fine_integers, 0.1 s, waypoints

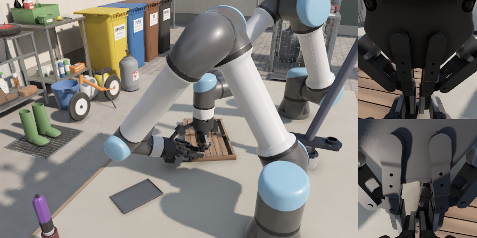R 362 132 812, 2 0 -100, 60 -80 1, 4. L 376 143 807, -74 -58 -33, -62 79 0, 30. Camera 72 1046 1454, 34 -82 -47, -93 -38 -2
36192,13245,81184,29762,9970,289,446,37619,14345,80734,6337,-18303,4439,3040

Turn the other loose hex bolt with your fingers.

35785,13062,79086,29781,9930,77,0,37808,14251,80736,6302,-18378,4443,49
